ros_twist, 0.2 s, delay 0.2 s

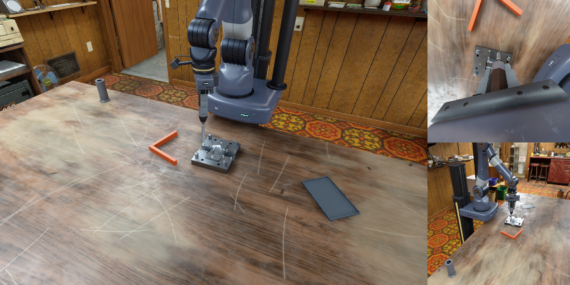R 354 -4 934, 0 -1 -100, -84 -54 1, 29. Base. Camera 984 309 1318, -73 -32 -60, -41 91 2

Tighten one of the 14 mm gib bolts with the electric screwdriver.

twist: {linear: {x: 0.001, y: 0.000, z: -0.022}, angular: {x: 0.00, y: 0.00, z: 0.00}}
gripper: {position: 0.000}
cmd_vel: {linear: {x: 0.000, y: 0.000}, angular: {z: 0.00}}
